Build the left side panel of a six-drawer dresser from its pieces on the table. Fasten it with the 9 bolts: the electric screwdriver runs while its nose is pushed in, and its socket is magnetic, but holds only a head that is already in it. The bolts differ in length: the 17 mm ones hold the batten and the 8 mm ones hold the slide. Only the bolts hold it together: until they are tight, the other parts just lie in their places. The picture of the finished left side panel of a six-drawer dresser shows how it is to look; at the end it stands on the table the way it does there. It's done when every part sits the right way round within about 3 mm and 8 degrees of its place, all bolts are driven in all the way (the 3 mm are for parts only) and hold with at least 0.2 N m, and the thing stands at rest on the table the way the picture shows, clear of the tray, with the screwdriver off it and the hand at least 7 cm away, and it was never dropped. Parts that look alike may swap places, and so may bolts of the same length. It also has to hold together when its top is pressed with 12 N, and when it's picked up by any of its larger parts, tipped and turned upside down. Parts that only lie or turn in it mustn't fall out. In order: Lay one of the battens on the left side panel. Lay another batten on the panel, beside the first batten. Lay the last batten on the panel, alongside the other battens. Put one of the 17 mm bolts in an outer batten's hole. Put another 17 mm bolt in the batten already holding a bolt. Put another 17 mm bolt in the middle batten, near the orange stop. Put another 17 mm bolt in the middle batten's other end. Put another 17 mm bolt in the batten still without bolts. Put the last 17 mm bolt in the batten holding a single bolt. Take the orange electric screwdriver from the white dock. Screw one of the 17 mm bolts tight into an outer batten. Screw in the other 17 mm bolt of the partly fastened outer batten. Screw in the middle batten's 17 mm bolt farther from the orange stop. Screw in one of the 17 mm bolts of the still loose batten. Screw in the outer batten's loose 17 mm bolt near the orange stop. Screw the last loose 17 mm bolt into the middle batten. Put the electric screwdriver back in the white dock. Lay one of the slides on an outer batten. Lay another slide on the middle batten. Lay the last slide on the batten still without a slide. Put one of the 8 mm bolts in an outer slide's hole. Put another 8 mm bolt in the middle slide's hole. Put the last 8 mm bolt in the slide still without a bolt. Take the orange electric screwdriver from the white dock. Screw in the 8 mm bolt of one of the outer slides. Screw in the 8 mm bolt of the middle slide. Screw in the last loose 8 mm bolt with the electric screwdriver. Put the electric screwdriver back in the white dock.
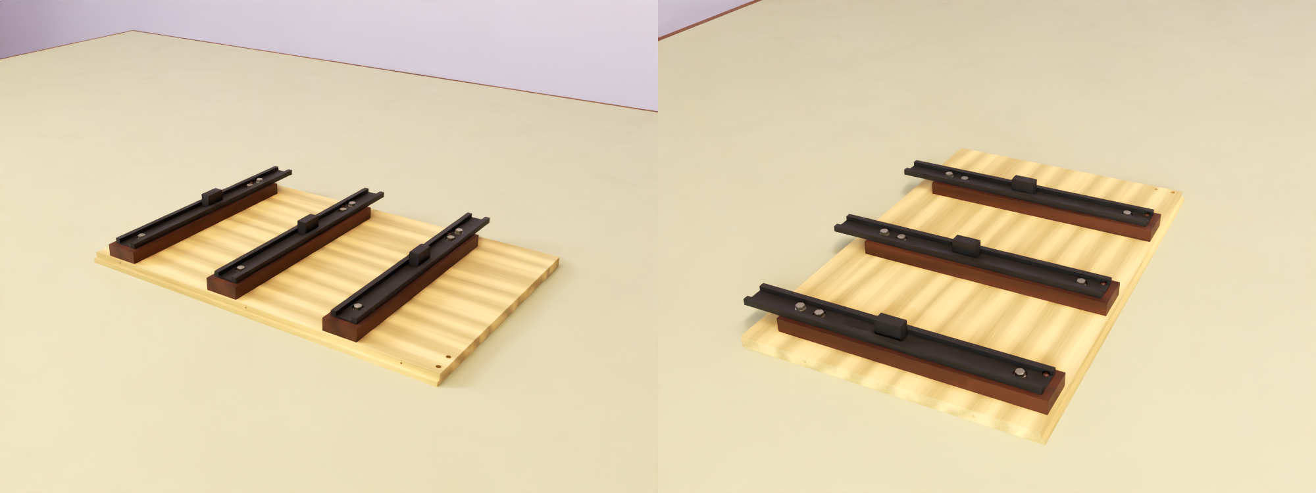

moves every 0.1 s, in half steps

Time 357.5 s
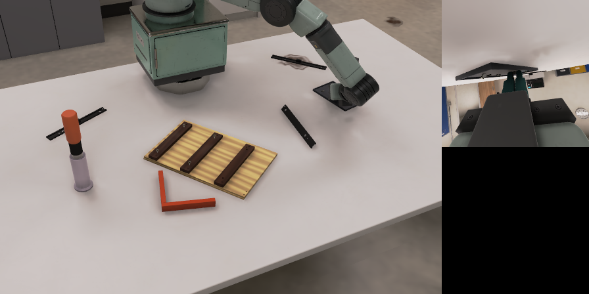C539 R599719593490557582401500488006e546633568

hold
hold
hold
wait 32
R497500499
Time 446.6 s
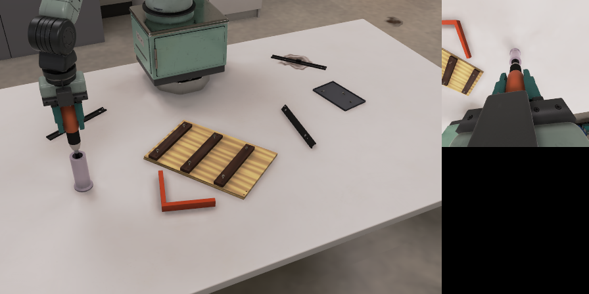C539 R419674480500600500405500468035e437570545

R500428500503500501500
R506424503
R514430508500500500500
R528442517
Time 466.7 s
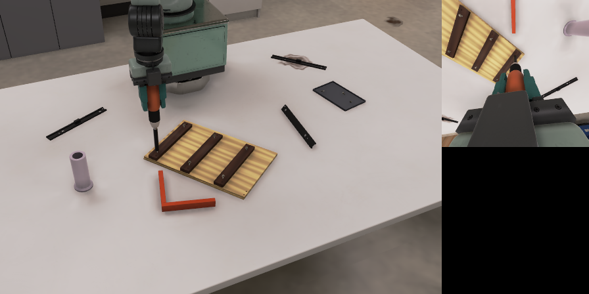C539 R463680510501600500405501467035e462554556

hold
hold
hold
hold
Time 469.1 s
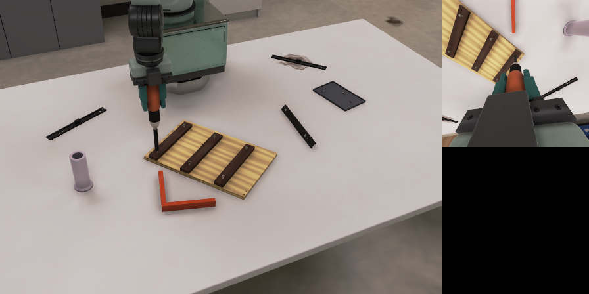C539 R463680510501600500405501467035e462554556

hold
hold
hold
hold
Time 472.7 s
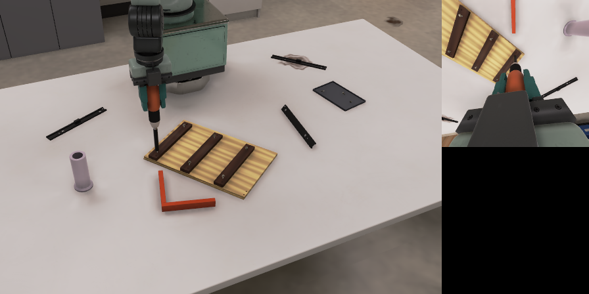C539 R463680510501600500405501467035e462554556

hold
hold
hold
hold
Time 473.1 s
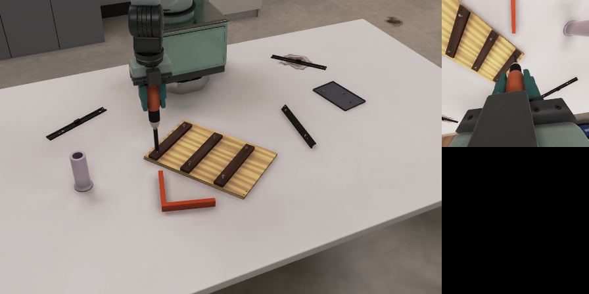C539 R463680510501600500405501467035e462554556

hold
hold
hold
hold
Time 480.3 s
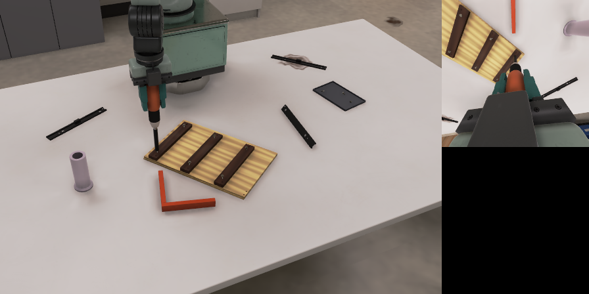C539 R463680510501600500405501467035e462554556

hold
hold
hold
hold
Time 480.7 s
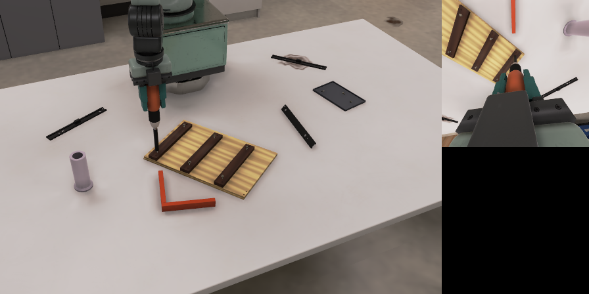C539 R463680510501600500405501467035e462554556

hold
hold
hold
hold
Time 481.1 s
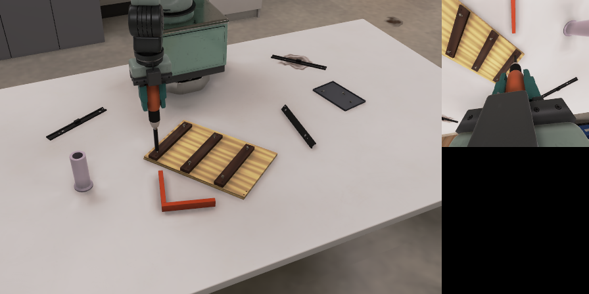C539 R463680510501600500405501467035e462554556

hold
hold
hold
hold
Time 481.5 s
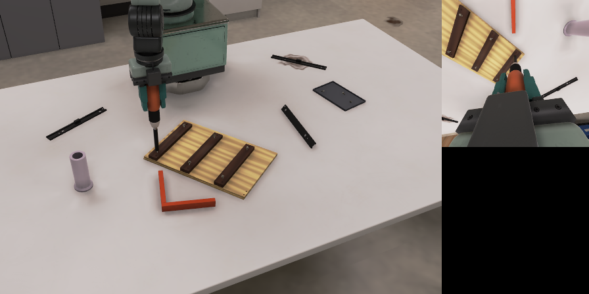C539 R463680510501600500405501467035e462554556

hold
hold
hold
hold
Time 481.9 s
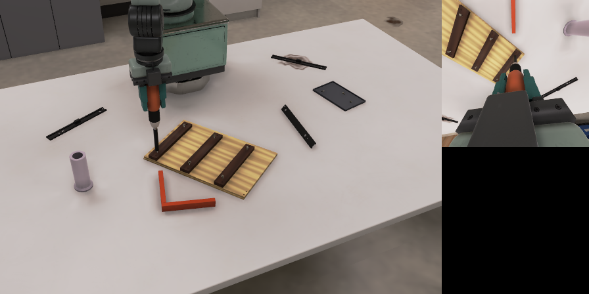C539 R463680510501600500405501467035e462554556

hold
hold
hold
hold
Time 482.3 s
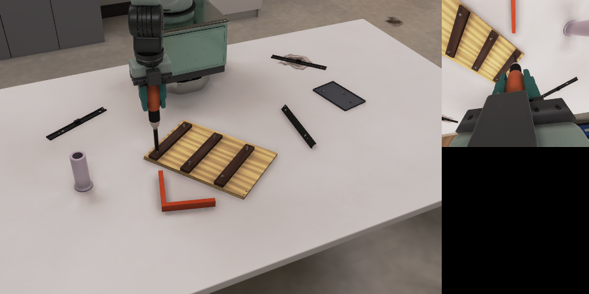C539 R463680510501600500405501467035e462554556

hold
hold
hold
hold
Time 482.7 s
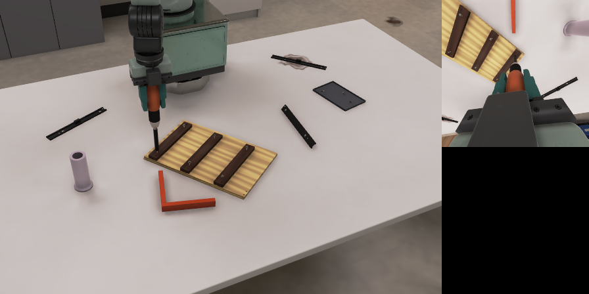C539 R463680510501600500405501467035e462554556

hold
hold
hold
hold
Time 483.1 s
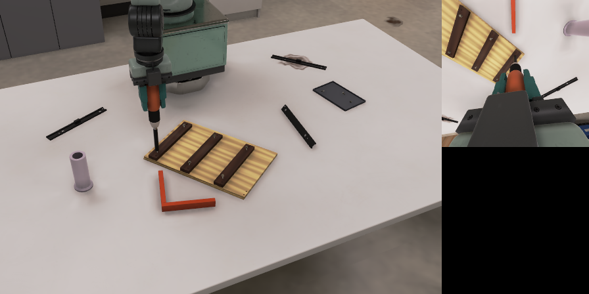C539 R463680510501600500405501467035e462554556

hold
hold
hold
hold
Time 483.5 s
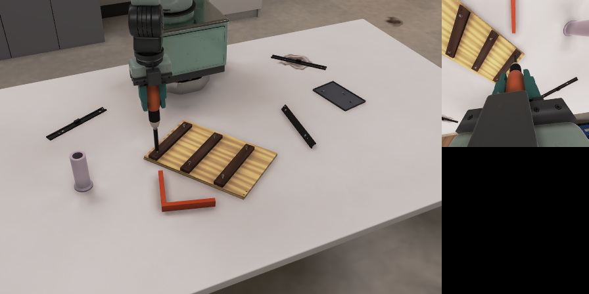C539 R463680510501600500405501467035e462554556

hold
hold
hold
hold
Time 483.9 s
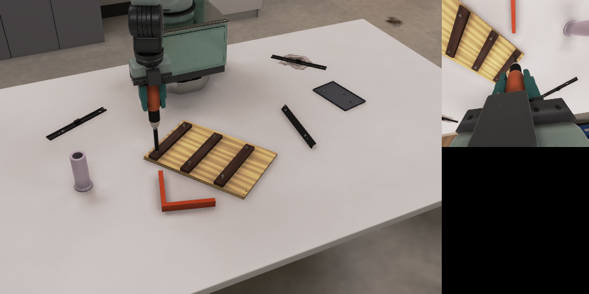C539 R463680510501600500405501467035e462554556

hold
hold
hold
hold
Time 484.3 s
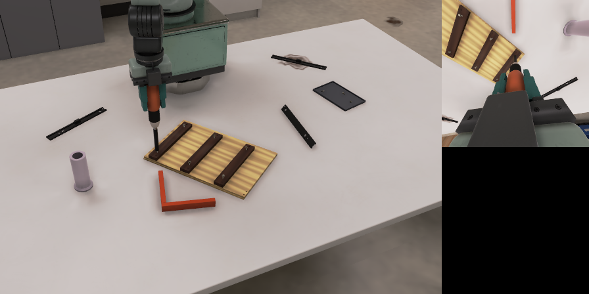C539 R463680510501600500405501467035e462554556

hold
hold
hold
hold
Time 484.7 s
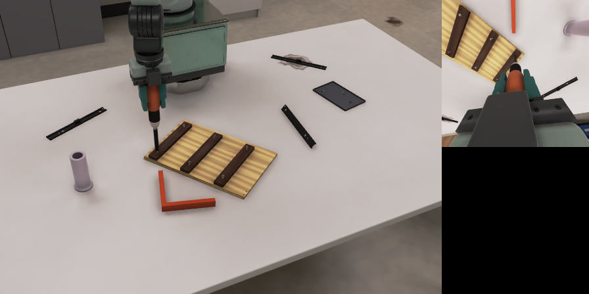C539 R463680510501600500405501467035e462554556

hold
hold
hold
hold
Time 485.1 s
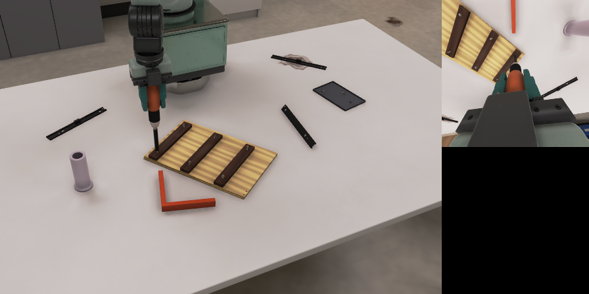C539 R463680510501600500405501467035e462554556

hold
hold
hold
hold
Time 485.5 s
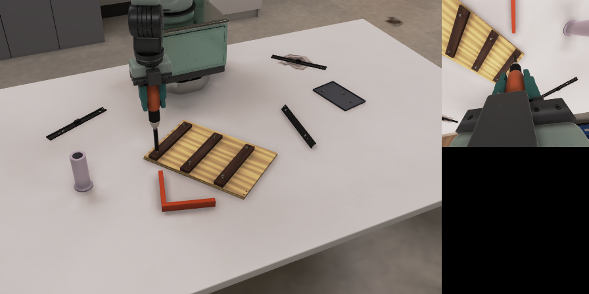C539 R463680510501600500405501467035e462554556

hold
hold
hold
R499506503
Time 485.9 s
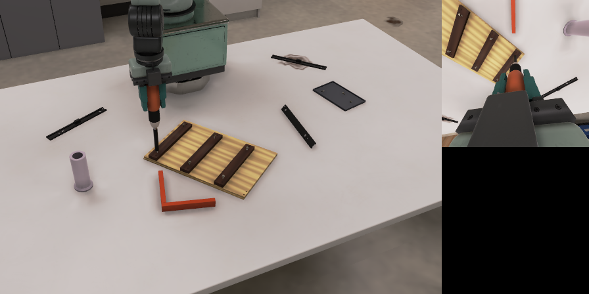C539 R463680510501600500405501467035e462554556

R499504503
R499500503
R498498501
R498498501
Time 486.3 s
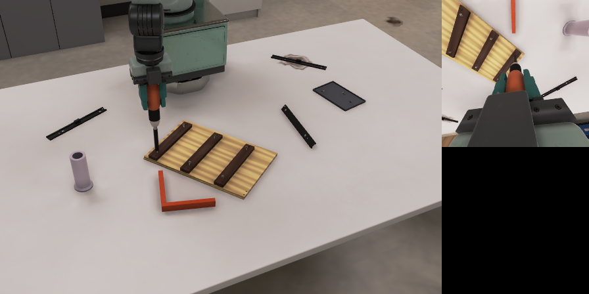C539 R463679510500600500405500467035e462554557

hold
R499500503
hold
hold
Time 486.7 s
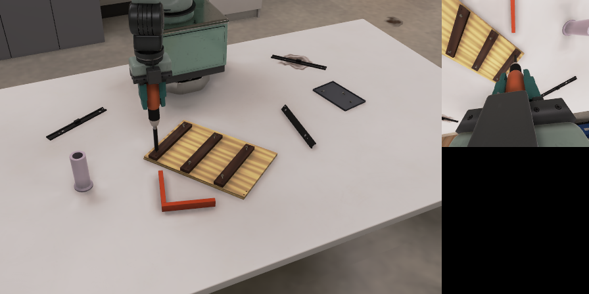C539 R463679510500600500405500467035e462553557

hold
hold
hold
hold
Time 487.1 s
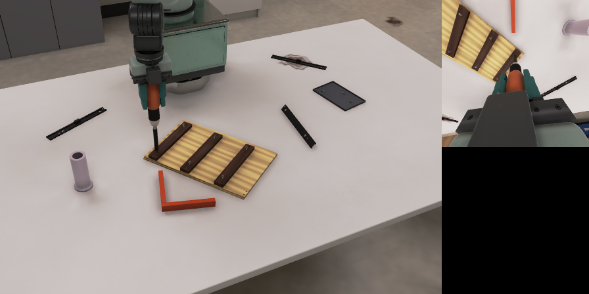C539 R463679510500600500405500468035e462553557

hold
hold
hold
hold
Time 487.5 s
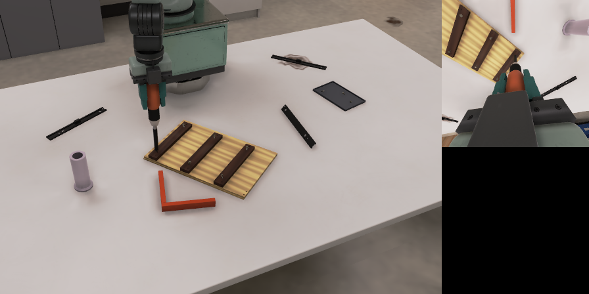C539 R463679510500600500405500468035e462553557

hold
hold
hold
hold
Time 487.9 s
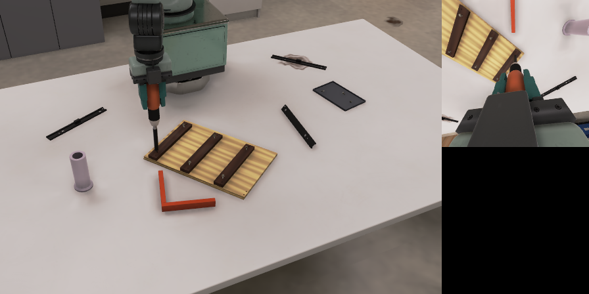C539 R463679510500600500405500468035e462553557

hold
hold
hold
hold
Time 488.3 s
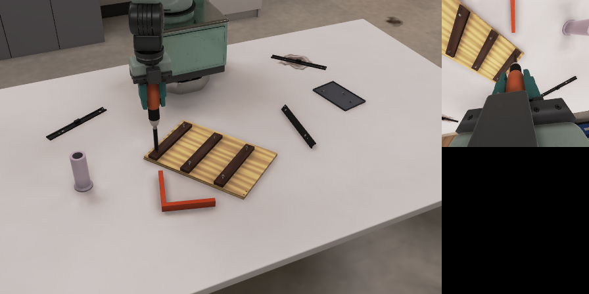C539 R463679510500600500405500468035e462553557

hold
hold
hold
hold
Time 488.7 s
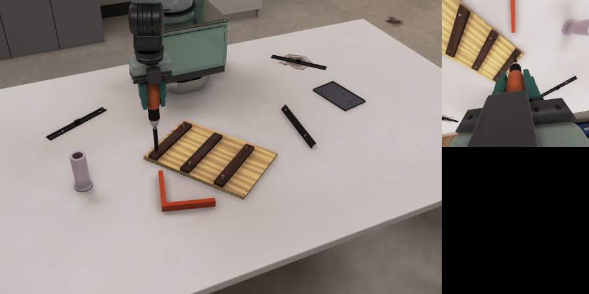C539 R463679510500600500405500468035e462553557

hold
hold
hold
hold
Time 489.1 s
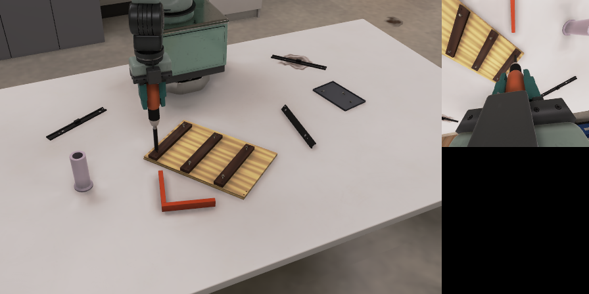C539 R463679510500600500405500468035e462553557

hold
hold
hold
hold
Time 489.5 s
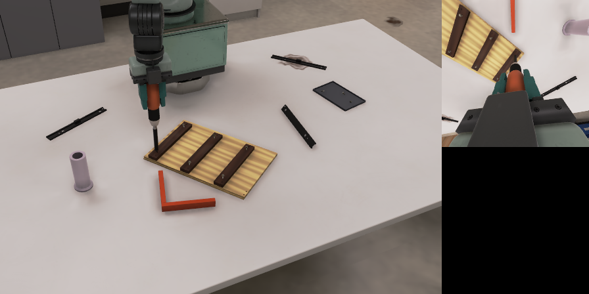C539 R463679510500600500405500468035e462553557

hold
hold
hold
hold
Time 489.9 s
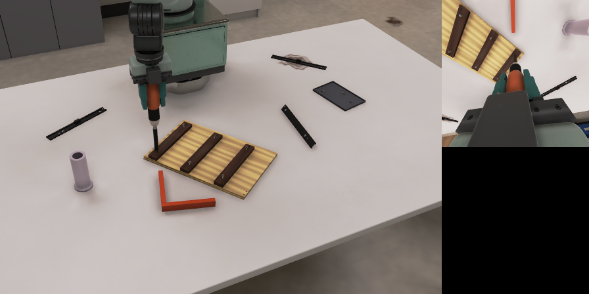C539 R463679510500600500405500468035e462553557

hold
hold
hold
hold
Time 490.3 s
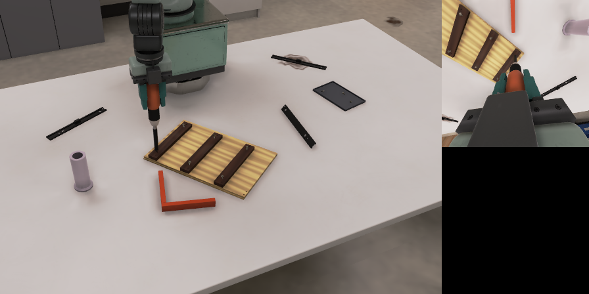C539 R463679510500600500405500468035e462553557

hold
hold
hold
hold
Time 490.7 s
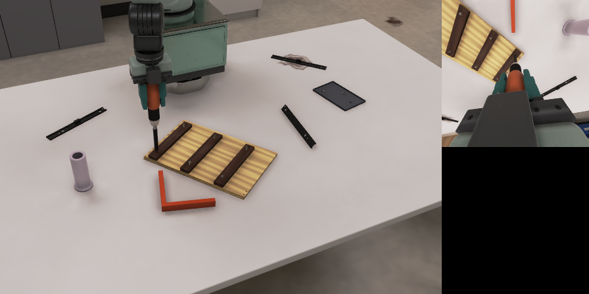C539 R463679510500600500405500468035e462553557

hold
hold
hold
hold
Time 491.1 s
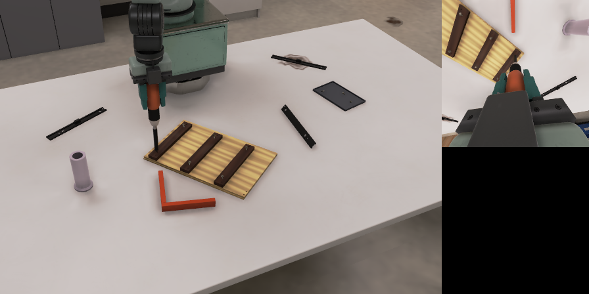C539 R463679510500600500405500468035e462553557

hold
hold
hold
hold
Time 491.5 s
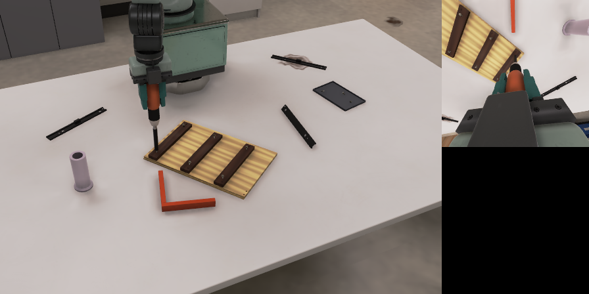C539 R463679510500600500405500468035e462553557

hold
hold
hold
hold
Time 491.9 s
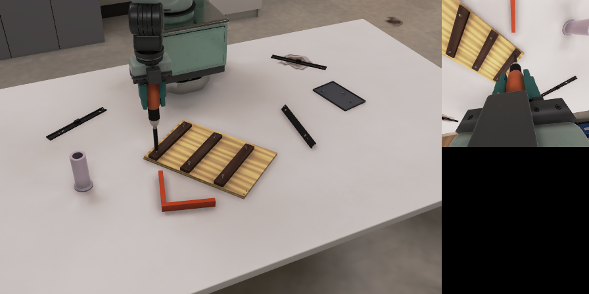C539 R463679510500600500405500468035e462553557

hold
hold
hold
hold
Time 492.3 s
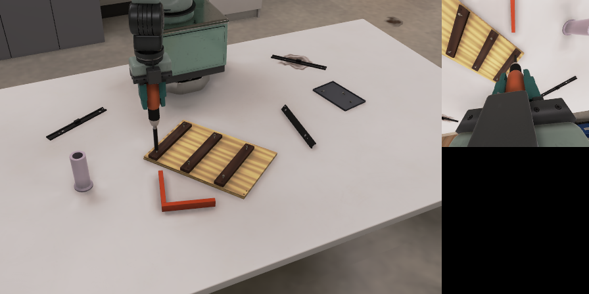C539 R463679510500600500405500468035e462553557

hold
hold
hold
hold
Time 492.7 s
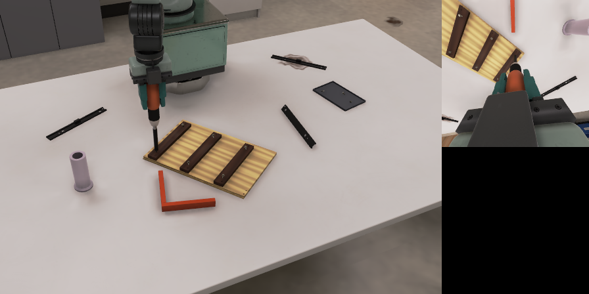C539 R462679510500600500405500468035e462554557

hold
hold
hold
hold
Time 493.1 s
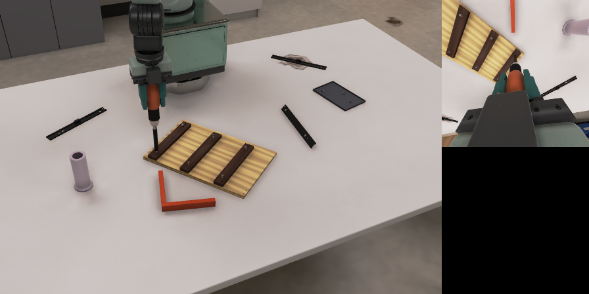C539 R463679510500600500405500468035e462554557

hold
hold
hold
hold
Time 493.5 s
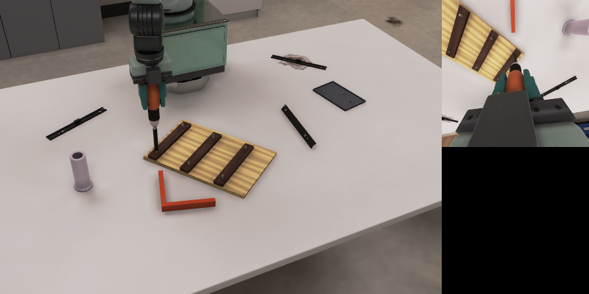C539 R463679510500600500405500468035e462554557

hold
hold
hold
hold
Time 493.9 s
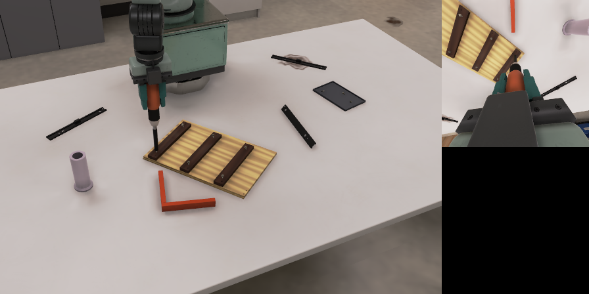C539 R463679510500600500405500468035e462554557

hold
hold
hold
hold
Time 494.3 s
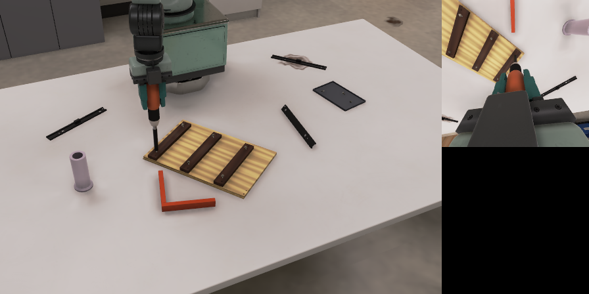C539 R463679510500600500405500468035e462554557

hold
hold
hold
hold
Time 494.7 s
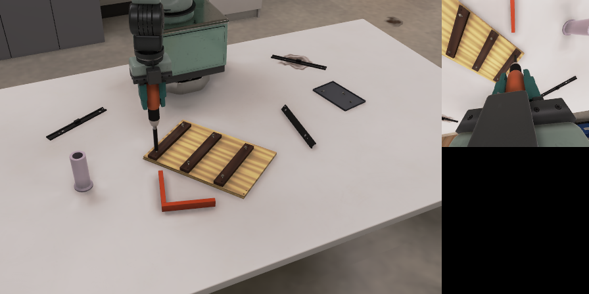C539 R463679510500600500405500468035e462554557

hold
hold
hold
hold
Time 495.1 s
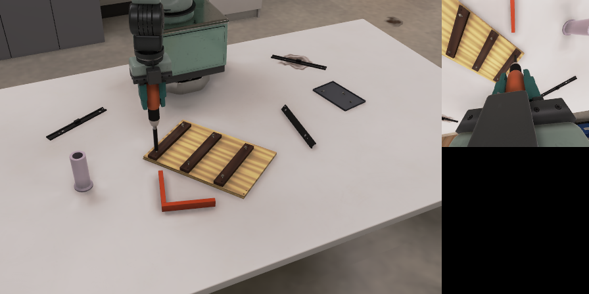C539 R463679510500600500405500468035e462554557

hold
hold
hold
hold
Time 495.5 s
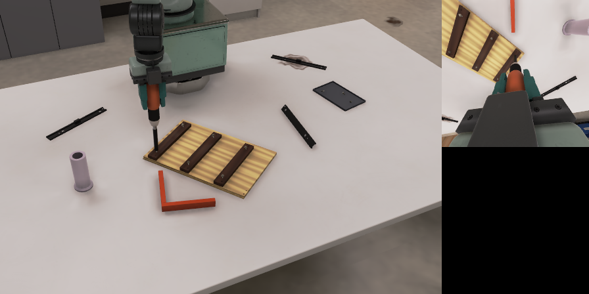C539 R463679510500600500405500468035e462554557

hold
hold
hold
hold
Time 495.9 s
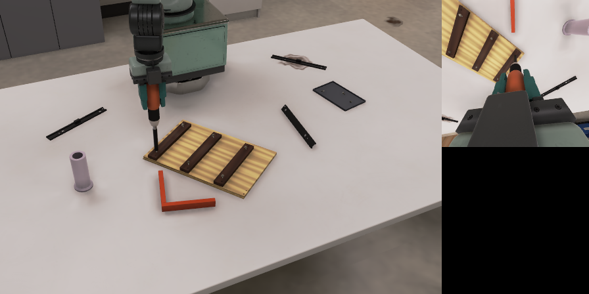C539 R463679510500600500405500468035e462554557

hold
hold
hold
hold
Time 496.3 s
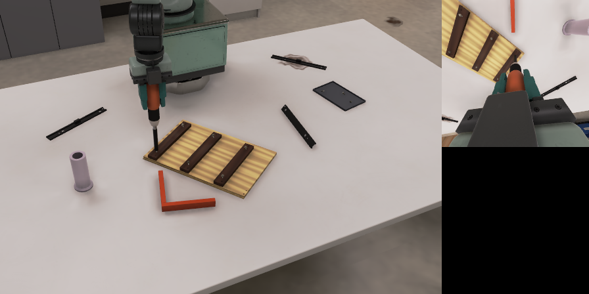C539 R463679510500600500405500468035e462554557

hold
hold
hold
hold
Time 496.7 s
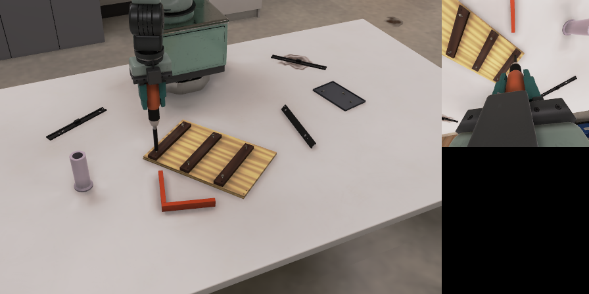C539 R463679510500600500405500468035e462554557

hold
hold
hold
hold
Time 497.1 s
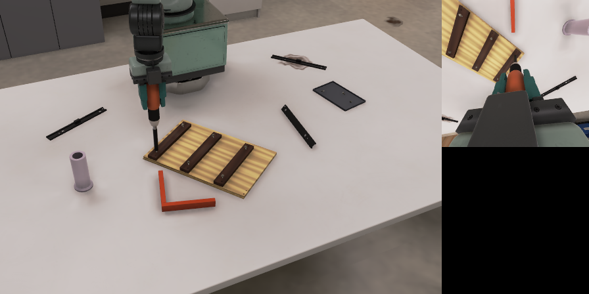C539 R463679510500600500405500468035e462554557

hold
hold
hold
hold
